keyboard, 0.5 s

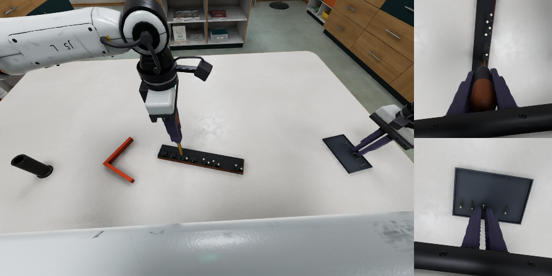R 558 499 281, 0 100 0, -24 0 97, 9. L -88 357 262, 0 100 0, 5 0 -100, 32. Base. Camera 526, 0 83 56, 100 0 0

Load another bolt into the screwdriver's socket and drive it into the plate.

R> f11 L> x10
